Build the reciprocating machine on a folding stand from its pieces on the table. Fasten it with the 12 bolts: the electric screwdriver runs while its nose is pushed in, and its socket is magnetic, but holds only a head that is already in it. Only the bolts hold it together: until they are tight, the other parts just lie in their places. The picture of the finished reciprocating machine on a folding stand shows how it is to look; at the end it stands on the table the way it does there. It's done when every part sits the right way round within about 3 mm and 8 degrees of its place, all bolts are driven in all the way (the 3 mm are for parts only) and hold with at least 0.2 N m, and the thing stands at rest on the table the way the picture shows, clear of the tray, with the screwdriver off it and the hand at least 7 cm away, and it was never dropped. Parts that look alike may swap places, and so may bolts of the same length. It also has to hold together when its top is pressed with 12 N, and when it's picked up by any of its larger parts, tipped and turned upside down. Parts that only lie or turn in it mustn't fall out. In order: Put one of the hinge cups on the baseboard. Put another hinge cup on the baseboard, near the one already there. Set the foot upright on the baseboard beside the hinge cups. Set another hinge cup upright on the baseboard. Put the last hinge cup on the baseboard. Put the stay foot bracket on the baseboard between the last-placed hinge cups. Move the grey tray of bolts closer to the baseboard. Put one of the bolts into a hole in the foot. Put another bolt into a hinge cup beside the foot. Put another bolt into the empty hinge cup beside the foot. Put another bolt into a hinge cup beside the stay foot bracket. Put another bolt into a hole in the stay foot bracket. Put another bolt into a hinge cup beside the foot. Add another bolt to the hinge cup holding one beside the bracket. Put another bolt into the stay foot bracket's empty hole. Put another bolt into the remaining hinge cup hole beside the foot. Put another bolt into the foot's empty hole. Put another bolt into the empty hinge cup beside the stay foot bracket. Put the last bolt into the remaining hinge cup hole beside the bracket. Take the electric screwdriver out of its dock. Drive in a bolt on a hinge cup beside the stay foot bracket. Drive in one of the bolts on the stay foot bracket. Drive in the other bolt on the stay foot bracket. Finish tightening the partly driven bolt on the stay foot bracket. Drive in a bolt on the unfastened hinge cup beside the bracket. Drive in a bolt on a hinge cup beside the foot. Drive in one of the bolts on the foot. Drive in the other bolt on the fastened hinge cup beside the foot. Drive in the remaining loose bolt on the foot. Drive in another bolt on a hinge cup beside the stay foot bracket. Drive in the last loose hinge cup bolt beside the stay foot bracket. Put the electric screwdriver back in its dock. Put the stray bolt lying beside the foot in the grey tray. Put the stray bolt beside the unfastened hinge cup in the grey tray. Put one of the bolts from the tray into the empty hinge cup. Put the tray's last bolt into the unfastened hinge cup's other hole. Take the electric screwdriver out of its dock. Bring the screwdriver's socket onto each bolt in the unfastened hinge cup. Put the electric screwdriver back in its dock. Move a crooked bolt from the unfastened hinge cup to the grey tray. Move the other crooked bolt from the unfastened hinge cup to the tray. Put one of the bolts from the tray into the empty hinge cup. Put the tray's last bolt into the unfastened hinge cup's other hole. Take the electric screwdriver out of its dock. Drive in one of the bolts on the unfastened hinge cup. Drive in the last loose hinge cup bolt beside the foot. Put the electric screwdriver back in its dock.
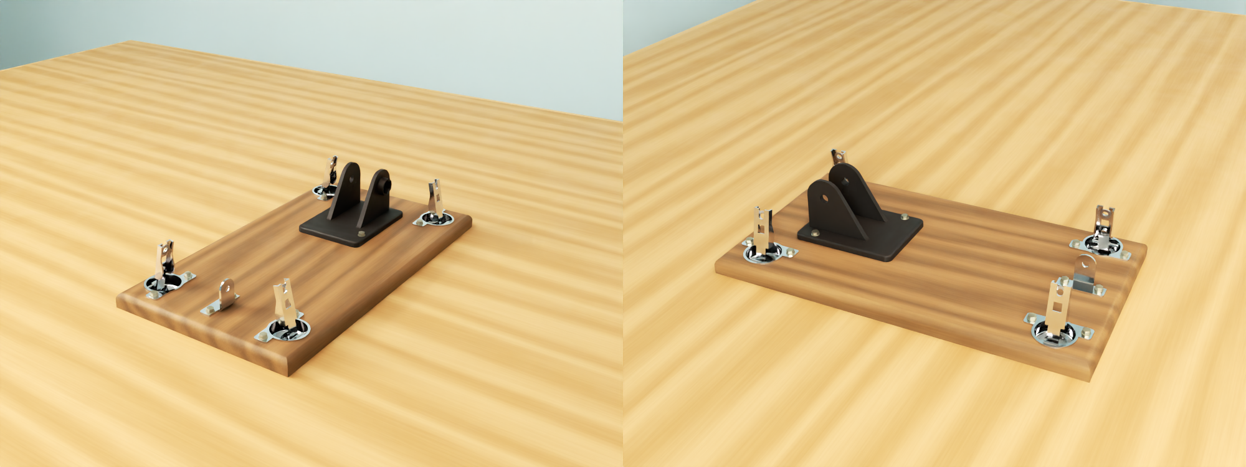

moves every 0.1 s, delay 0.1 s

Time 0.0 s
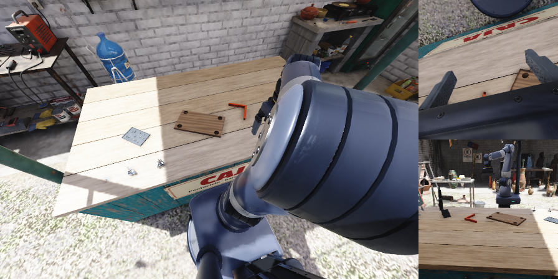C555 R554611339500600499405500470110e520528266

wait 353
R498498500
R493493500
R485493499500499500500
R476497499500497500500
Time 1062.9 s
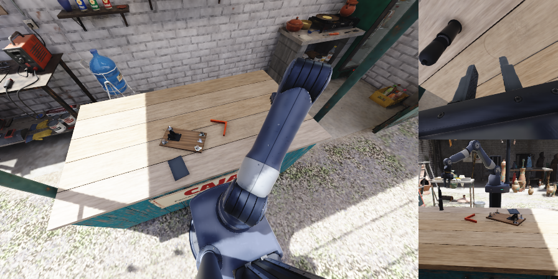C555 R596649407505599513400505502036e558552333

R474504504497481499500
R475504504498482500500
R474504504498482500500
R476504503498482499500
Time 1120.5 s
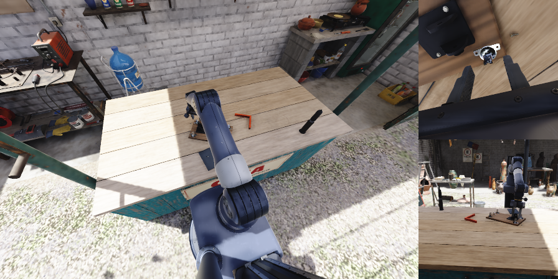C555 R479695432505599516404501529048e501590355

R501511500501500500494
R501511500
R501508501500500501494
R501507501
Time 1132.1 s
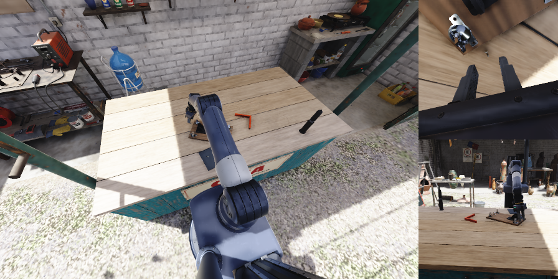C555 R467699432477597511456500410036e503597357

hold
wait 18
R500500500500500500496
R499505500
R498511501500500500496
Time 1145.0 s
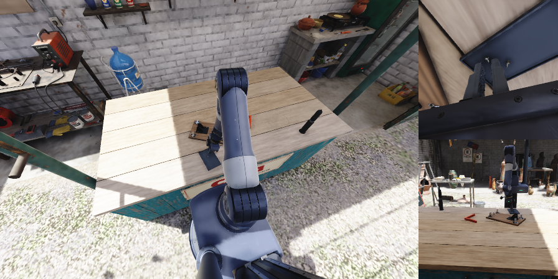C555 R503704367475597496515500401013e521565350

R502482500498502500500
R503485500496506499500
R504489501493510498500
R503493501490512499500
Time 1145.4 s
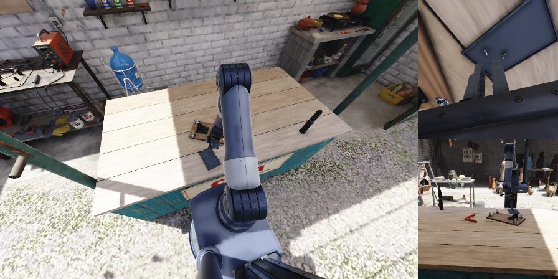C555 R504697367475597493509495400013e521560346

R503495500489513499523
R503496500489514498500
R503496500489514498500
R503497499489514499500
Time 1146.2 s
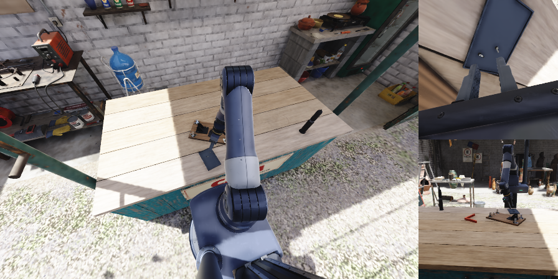C556 R506698366473592471467463413033e525567347

R503498500489514499500
R502498500489514498500
R502498499489514498500
R502499499489514499500
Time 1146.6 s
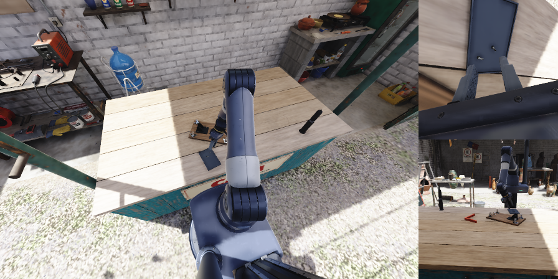C556 R507697366468587462449451429036e527570349

R503499500489514499500
R502499500488514498500
R502499499489514498500
R502500499489514499500
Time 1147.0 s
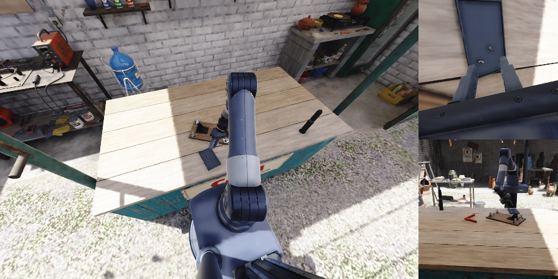C556 R507697366462581455435442451036e530575351

R502499500489514499500
R502499499489514498500
R502499499489514498500
R502499499489514498500
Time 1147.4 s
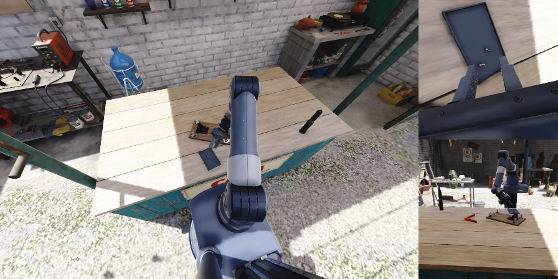C556 R508696366453573451424438481036e535580354

R502500500489514499500
R502500499489514499500
R502500499489515498500
R502499500489514498500
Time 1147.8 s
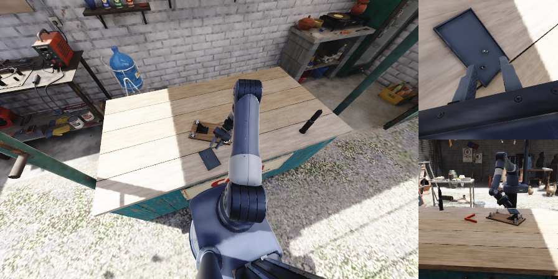C556 R509697367445567450421438505036e538583355

R502499499489514499500
R502500499489514499500
R502500499489514498500
R501500500489514498500
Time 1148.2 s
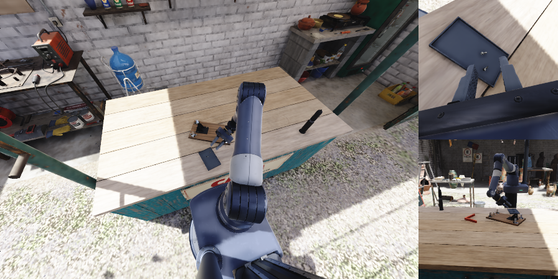C556 R510697367436560452424443532036e542586356

R501500500489514498500
R502501499489514498500
R502501499489514499500
R501500499489515499500
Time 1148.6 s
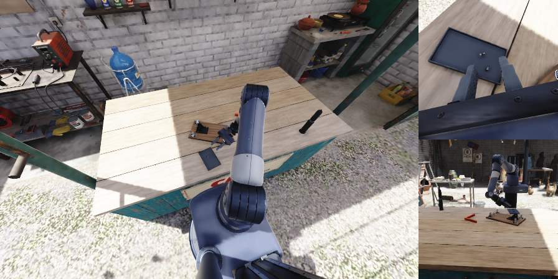C556 R511697367428554457432454556036e546589356

R501500499489514498500
R501501499489514498500
R501501500489514498500
R501501499489514498500
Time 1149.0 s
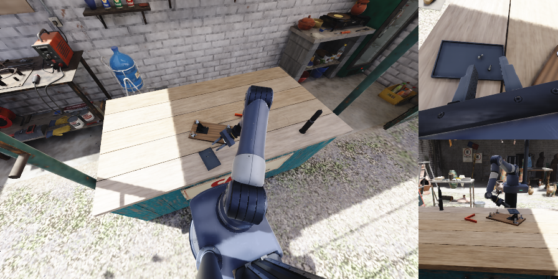C556 R511698367421549465445467577036e550590356

R501501499489515499500
R501501499489514499500
R501502499489514498500
R501503499490513498500
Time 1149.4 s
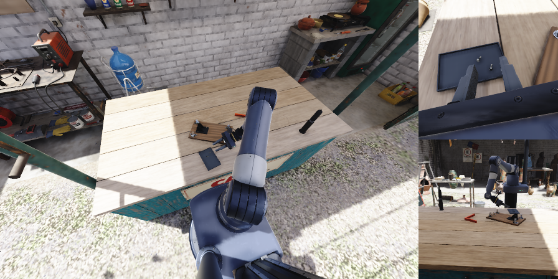C556 R511698367415546474463483591036e553591355

R500503499491512498500
R499503499492510499500
R499503500493509499500
R497504499495507499500
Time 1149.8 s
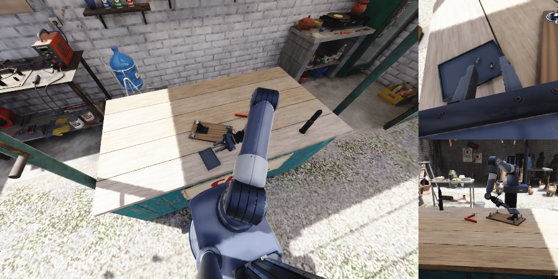C556 R511700367412545483479497598036e556592354

R496506498
R497505499499501500500
hold
hold
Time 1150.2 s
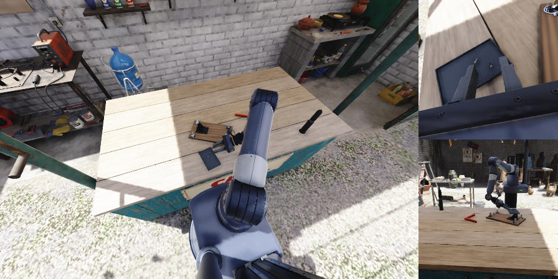C556 R510702367412545485484501599036e556594355

R500500499
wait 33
R500499499500500500477
R496501499
R491505498
R489507497
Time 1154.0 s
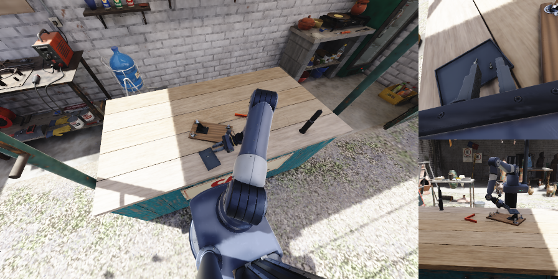C556 R509703367412545485484501599021e555594355

R490507497
R493507498
R495508498
R496506499
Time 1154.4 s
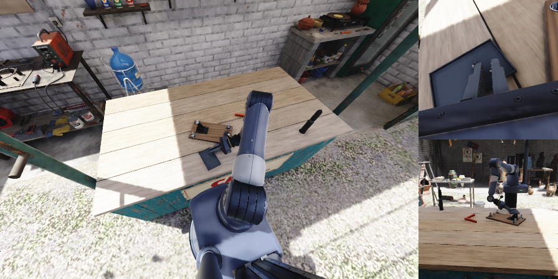C556 R505706366412545485484501599013e553597357

R497505499
R499505499
R499504499
R499503499
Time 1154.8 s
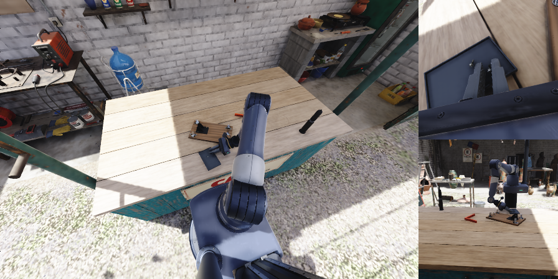C556 R504709366412545485484501599013e552599357

R500502499
hold
hold
R500501499500500499487
hold
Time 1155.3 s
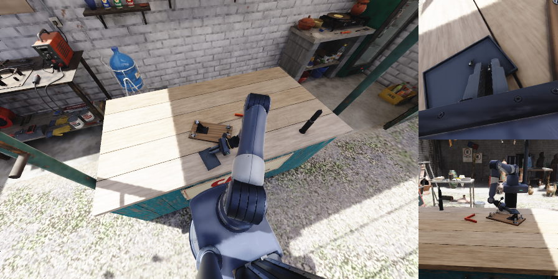C556 R504710366412545485484500599013e552600358

hold
R500501499500500500500
hold
hold
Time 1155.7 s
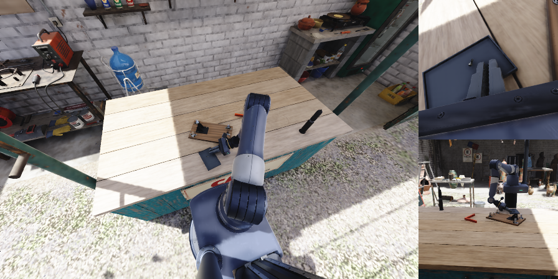C556 R504710366412545486484500599006e552600358

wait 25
R500500499
R500494500
R499486502
R496478507501499498500
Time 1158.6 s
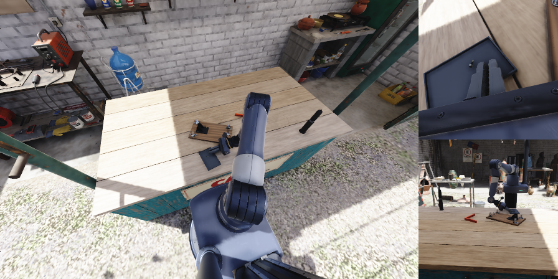C556 R504707367412545486484501599006e551598357

R493473514502499496500
R490473521504497492500
R487476527506496488500
R485481528507495485500
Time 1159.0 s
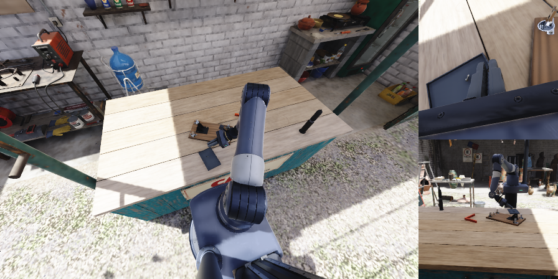C556 R500697374417554485481498598006e546587355

R486485527507495484500
R487488526507495484500
R487490526508495484500
R488493525508495484500
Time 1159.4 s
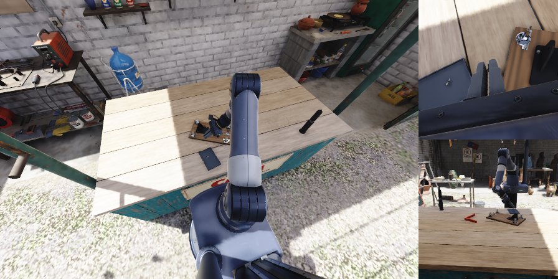C556 R494691386434573485472493596006e533575352

R488494525508494484500
R488495524508494484500
R489496523507495484500
R489496524507495484500
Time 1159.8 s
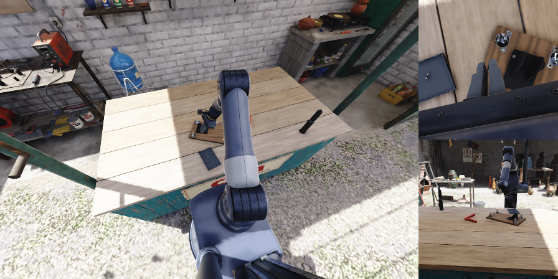C556 R489689397455589490461491592006e523571349

R489497523508495484500
R489499523508495484500
R490500523507495484500
R490502523507495484500
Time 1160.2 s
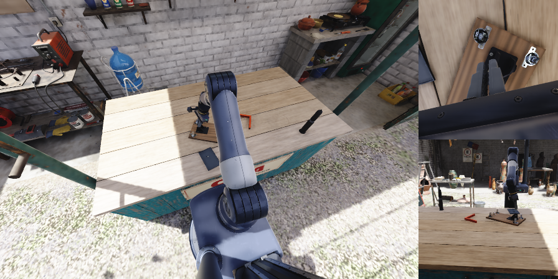C555 R484685409478598497452492588006e513569350

R489503523508494484500
R488505523508494484500
R488506524508495484500
R489509524507495485500
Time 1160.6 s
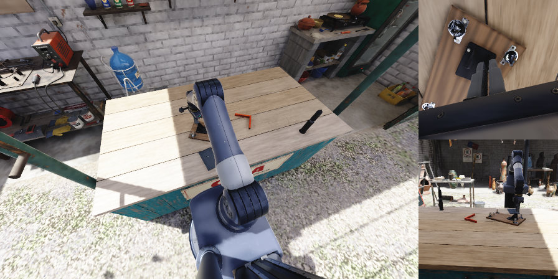C555 R479687420502600508444495582006e503576351

R490512523506495486500
R492516519505496489500
R493519515504497493500
R497518510503499496500
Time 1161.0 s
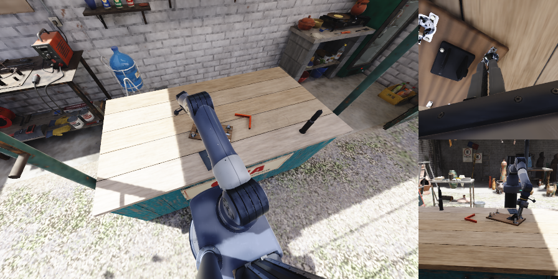C555 R474693429520597516438500578006e494591353

R499514504
R500507501
hold
hold
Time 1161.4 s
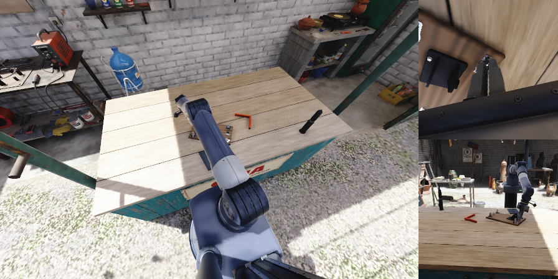C555 R474698431523596518438500578006e492600354

hold
hold
R500499499
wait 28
R501501499
R501504499
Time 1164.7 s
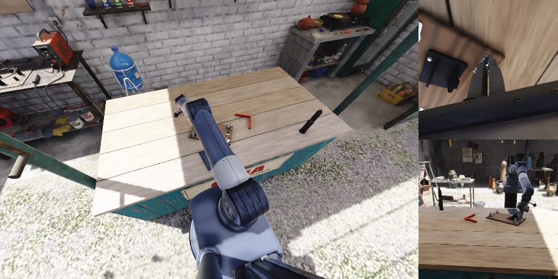C555 R473698431522596518438500578006e492599354

R501505499
R501504499
R501504499
R501504499
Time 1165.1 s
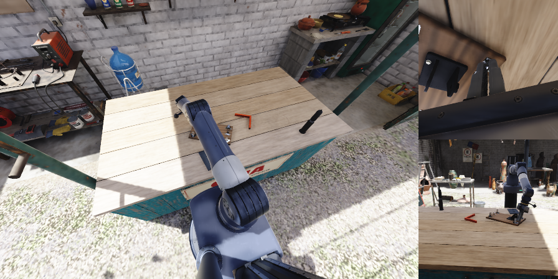C555 R474700431522596518438500578006e492601354

R500503499
R500502499
R501501499
R501501500
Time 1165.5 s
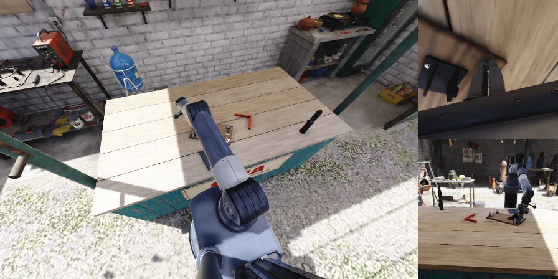C555 R473702431522596518438500578006e492602354

hold
hold
R501500499
hold
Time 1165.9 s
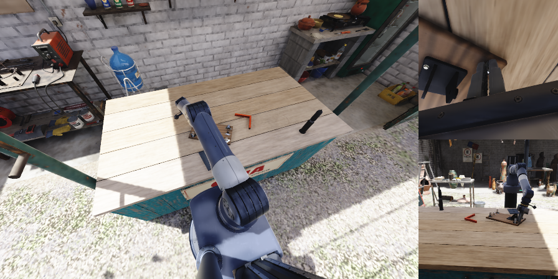C555 R473703431522596518438500578006e492603354

R501501499
hold
R500501499
R500501499
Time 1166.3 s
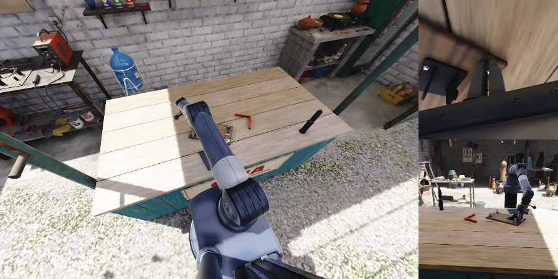C555 R474703431522596518438500578006e492603354

R501502500
R501501500
R501501499
hold
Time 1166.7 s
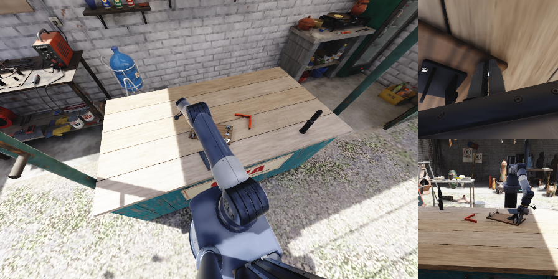C555 R474704431522596518438500578006e492604354

R501501499
R501502499
hold
hold
hold
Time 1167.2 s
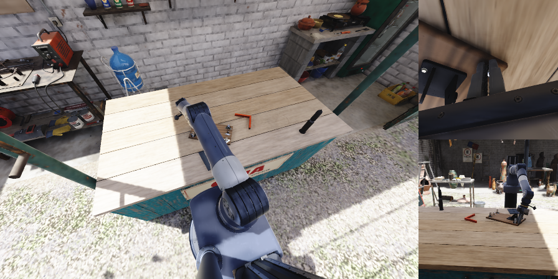C555 R473704431523596518438500578006e492605354

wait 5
R502501499
hold
R501502500
hold
R500501500
R500501499
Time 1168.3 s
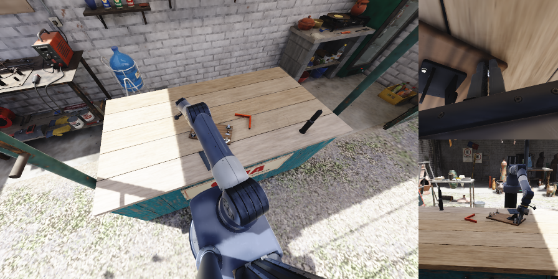C555 R473704432523596518438500578006e492605354

hold
R500501498
R501501498
hold
hold
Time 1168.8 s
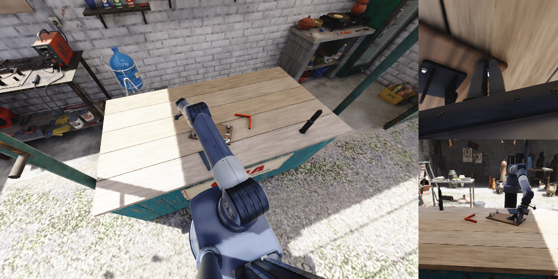C555 R473704431523596519438500578006e491605354

hold
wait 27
R501501499499500500514
R501501499499500500507
hold
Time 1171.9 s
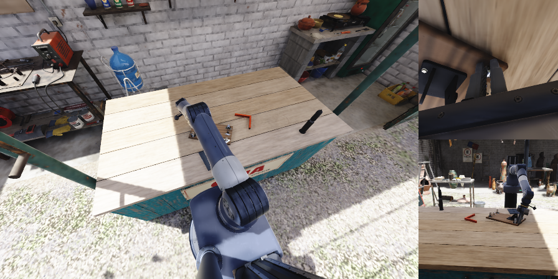C555 R473705431523596518437500578014e492605354

R501499499
hold
R500497500
R500495499
R501493499
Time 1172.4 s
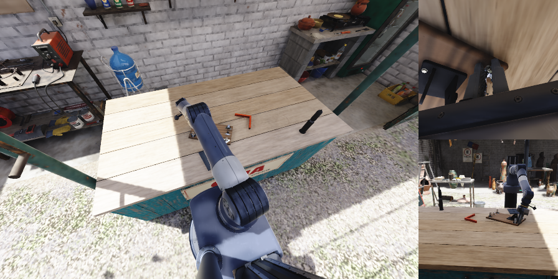C555 R473704431523596518438501578013e492605354

R501491499
R501488500
R501485500
R501484499
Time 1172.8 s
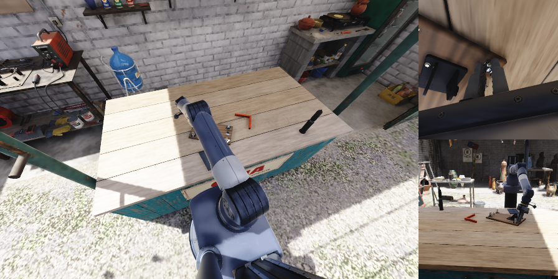C555 R473701431523596518437500578013e492602354

R501482499
R501479499
R503478495500500501500
R507479487499501502500
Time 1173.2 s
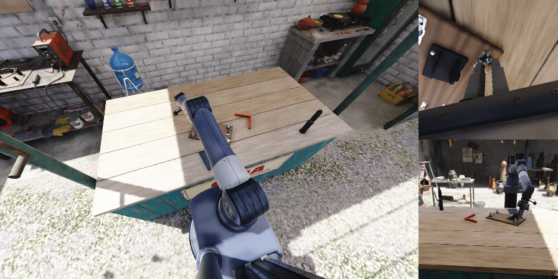C555 R474693431523596518437500578013e492595353

R512483479498503505500
R515489472497505510500
R517494469497507514500
R517497470496508516500
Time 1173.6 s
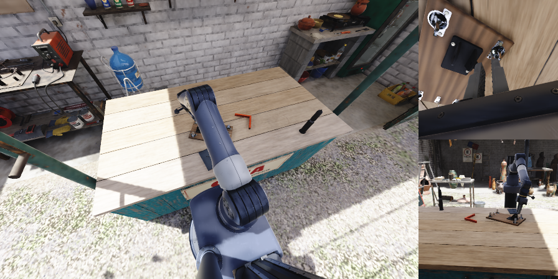C555 R478686423515598515441497580013e497580350

R516498471495508516523
R514500473495508515500
R514501473496508515500
R514502473496508516500
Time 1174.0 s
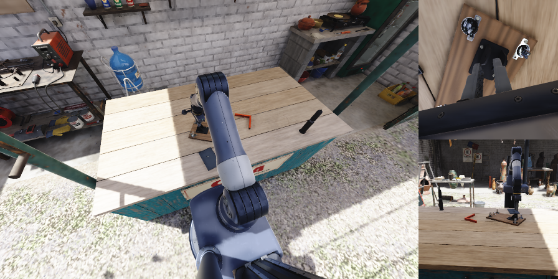C555 R484686410493599508453489587023e507567348

R514502473495507516500
R514502474495507516500
R513502474496508516500
R513502474496508515500
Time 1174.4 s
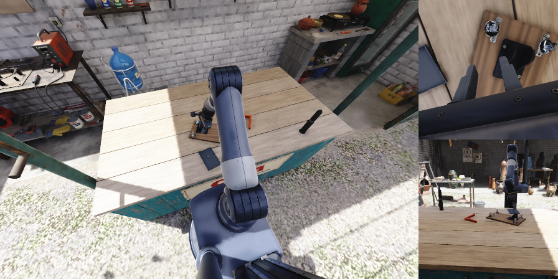C555 R490687399470595504466486593036e517562347

R513503473495508515500
R512504474495507516500
R511505474496507516500
R511504474496508516500
